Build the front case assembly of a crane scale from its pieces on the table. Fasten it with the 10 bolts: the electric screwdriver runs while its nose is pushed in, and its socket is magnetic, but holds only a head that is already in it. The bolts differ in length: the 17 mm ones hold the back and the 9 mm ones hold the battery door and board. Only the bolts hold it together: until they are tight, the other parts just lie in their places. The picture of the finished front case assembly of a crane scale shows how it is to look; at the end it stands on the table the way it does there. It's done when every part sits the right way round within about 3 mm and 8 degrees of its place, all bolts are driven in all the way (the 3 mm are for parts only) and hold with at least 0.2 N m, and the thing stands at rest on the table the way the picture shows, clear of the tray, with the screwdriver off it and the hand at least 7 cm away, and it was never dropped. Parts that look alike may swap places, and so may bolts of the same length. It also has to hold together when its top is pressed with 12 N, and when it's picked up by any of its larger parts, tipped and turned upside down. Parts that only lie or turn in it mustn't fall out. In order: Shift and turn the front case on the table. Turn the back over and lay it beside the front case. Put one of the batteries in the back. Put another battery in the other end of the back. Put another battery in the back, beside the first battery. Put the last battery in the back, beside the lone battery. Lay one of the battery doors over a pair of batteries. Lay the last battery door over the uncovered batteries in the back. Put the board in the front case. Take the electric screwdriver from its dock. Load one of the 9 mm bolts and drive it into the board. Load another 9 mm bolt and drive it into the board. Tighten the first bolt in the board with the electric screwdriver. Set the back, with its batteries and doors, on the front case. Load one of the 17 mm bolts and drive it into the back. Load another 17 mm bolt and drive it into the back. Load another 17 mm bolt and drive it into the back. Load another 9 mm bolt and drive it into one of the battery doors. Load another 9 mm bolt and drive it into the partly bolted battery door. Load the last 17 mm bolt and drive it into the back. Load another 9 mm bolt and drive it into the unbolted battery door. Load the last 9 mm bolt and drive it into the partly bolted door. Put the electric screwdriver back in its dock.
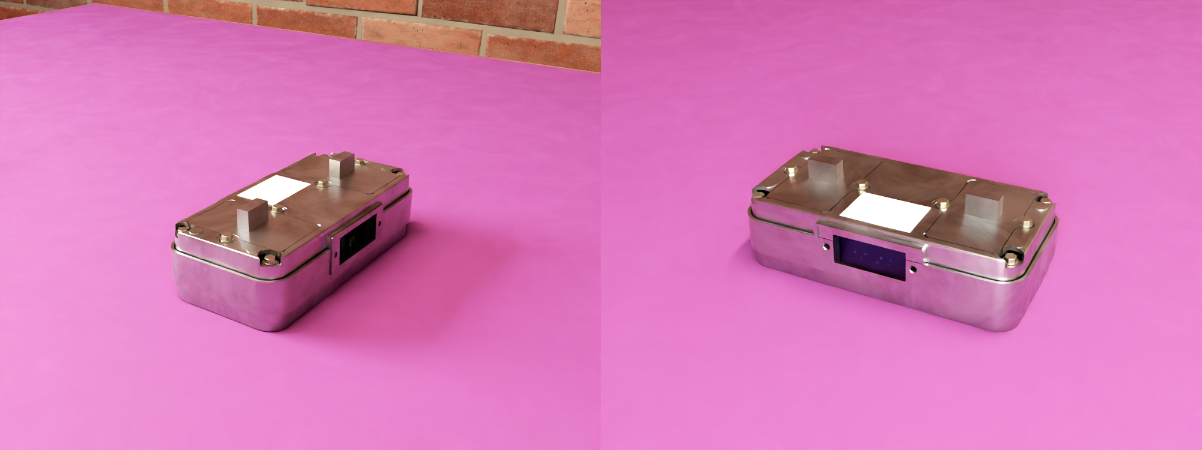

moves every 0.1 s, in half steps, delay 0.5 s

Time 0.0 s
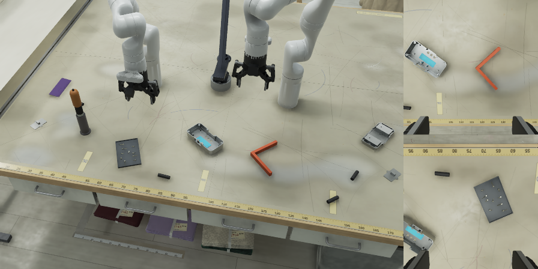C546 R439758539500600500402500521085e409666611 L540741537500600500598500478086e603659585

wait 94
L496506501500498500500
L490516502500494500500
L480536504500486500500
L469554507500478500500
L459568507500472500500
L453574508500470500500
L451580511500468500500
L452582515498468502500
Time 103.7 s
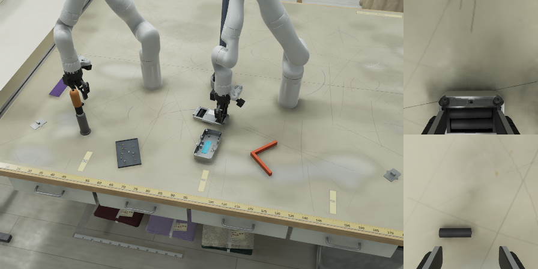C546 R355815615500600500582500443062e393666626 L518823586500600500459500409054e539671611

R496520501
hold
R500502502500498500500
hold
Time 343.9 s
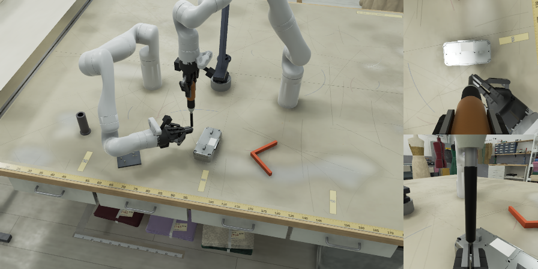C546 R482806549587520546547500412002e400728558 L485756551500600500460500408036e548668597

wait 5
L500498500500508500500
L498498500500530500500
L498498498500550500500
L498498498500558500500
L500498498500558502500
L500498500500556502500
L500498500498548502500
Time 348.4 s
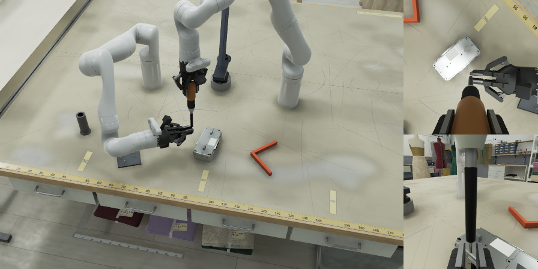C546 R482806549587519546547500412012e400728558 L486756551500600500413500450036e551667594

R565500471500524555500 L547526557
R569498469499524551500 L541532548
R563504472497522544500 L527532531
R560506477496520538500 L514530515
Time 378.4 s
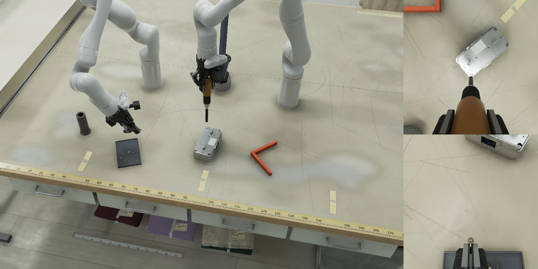C546 R432804547552585512521501402002e402680592 L501764566500600499414500449036e566659603

R600528507509502449500 L464466465498460500500
R586520508506502464500 L465476471500462500500
R567506508504500479500 L470488476500468500500
R549496508502500489500 L482502485500482500500
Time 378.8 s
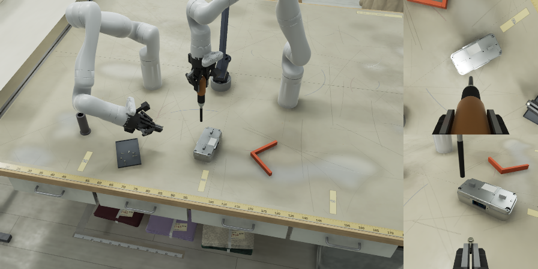C546 R455802547581555519522501403002e390696581 L494758560500600500428500430036e560662601

R532494507 L492512493
R515494503
hold
hold
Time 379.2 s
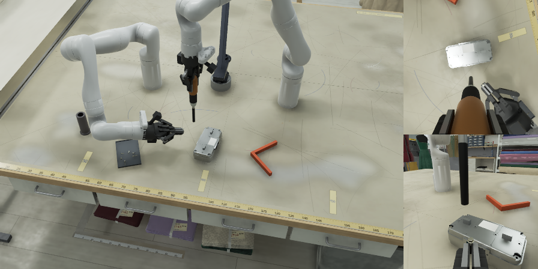C546 R477807548595522522523500403002e384724567 L486751553500600500455500411036e549667597

hold
hold
hold
hold
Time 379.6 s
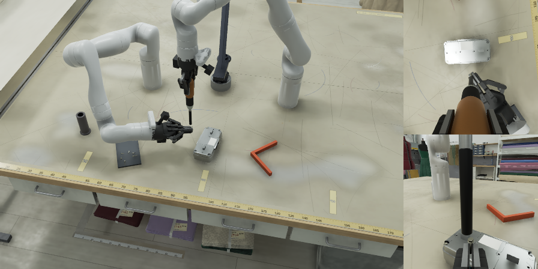C546 R483806550596519522523500403002e385724567 L484753551501600500460500408036e548668596

hold
hold
hold
L500498500500498500500
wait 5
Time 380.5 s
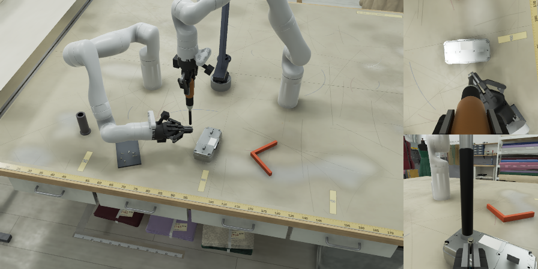C546 R482806550596519522523500403002e385724567 L484753551500600500460500408036e548668596

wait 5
L502500500
L506504499
L507508496
L507510496
L504508499
L502506500
hold
hold
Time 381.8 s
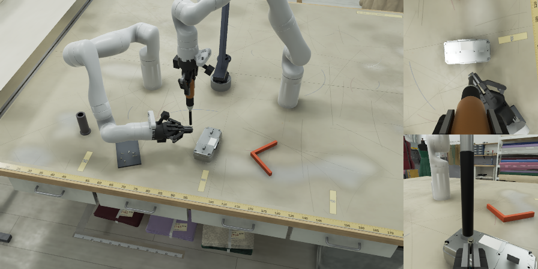C546 R482806550596519522523500403002e385724567 L485753551500600500460500408036e548668596

L500498500
hold
hold
hold
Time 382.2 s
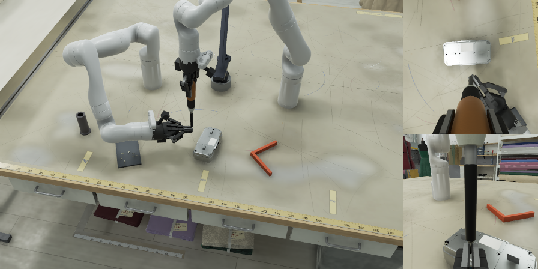C546 R482806550596519522523500403002e385724567 L486756551500600500460500408036e549668596

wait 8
L500498500500516500500
L498498498500538500500
L498498498500552500500
L498500500498558500500
L500500500498558502500
L500498498498556502500
L500498498500542502500
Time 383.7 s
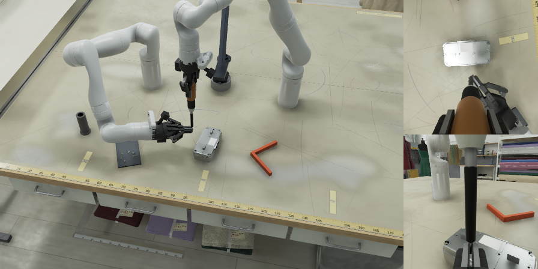C546 R482806550596519522523500403002e385724567 L486756551500600500456500410036e549668596

hold
hold
hold
hold
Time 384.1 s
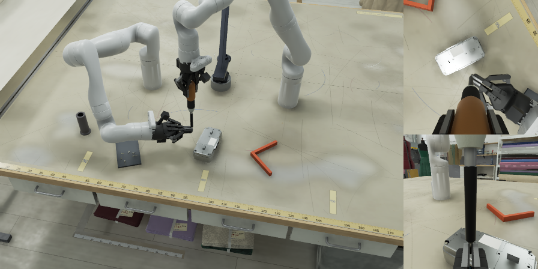C546 R482806550596519522523500403002e385724567 L485756550501600499424500435036e550667594

hold
hold
hold
hold
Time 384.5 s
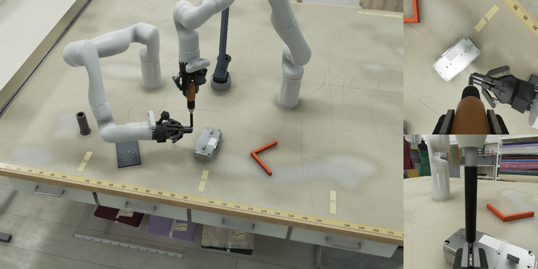C546 R482806550596519522523500403002e385724567 L486756550500600500413500450036e551667593

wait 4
L500500500500504500500
L500498500500522500500
L500498500498544502500
L500498498500554502500
L500498498500558502500
L500500498500558500500
L498498500498554502500
L498500500500534500500
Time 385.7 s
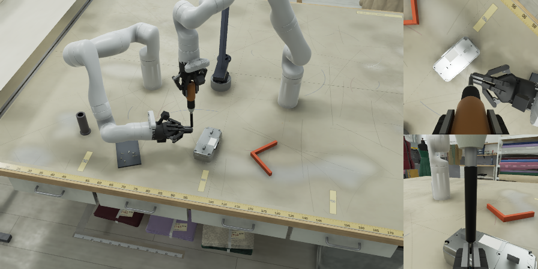C546 R482806550596519522523500403002e385724567 L485756550501600500410501456036e551668592

hold
L500498500500502502500
hold
L500498500
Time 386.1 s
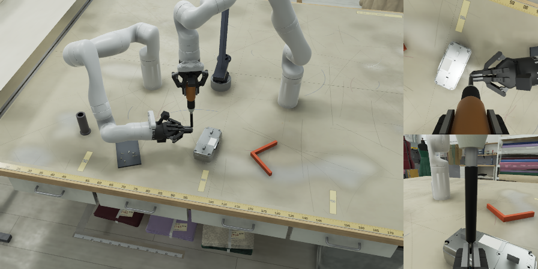C546 R482806550596519522523500403002e385724567 L485756550500600500400500502036e553668589

hold
hold
hold
hold
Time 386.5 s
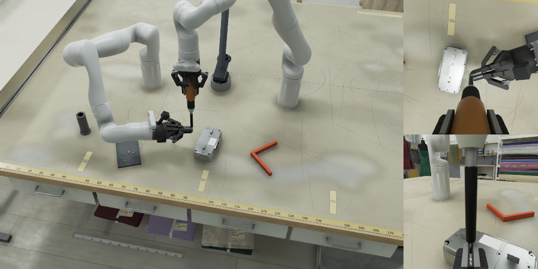C546 R482806550596519522523500403002e385724567 L485756550500600500401500513036e553667589

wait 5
L498498500500508500500
L498500500500530500500
L500500500500550502500
L500500500500558502500
L500498500500558502500
L498498500500556500500
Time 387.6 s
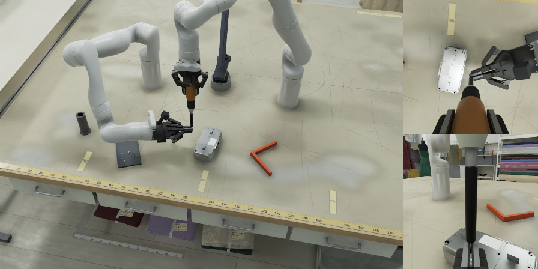C546 R482806550596519522523500403002e385724567 L485756550500600500401500513036e553667589

L500498498500548502500
L500498500500526502500
hold
L498496500500500500500
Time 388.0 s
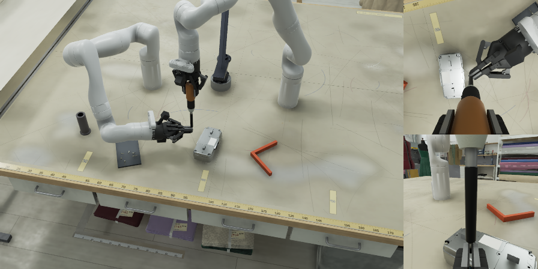C546 R482806550596519522523500403002e385724567 L485756550500600499412500548036e554668587

hold
hold
hold
hold
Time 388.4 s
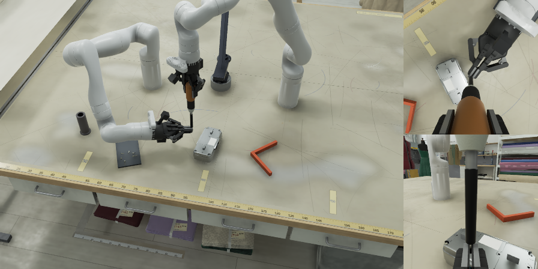C546 R482806550596519522523500403002e385724567 L485756549499600500428500570036e555668585

hold
hold
hold
hold
hold
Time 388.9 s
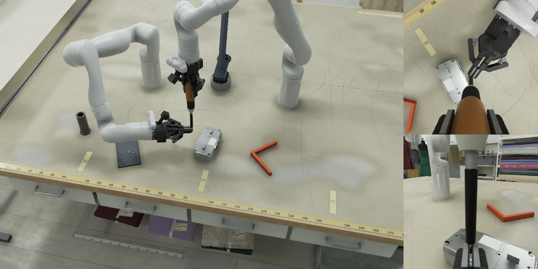C546 R482806550596519522523500403002e385724567 L485756549500600500428500570036e555668585

hold
hold
hold
R502500500500500500506
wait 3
R500500500 L502500500
L502498502
L504498501
R495500503501504504500 L507496503
R487500507504508509500 L511496502
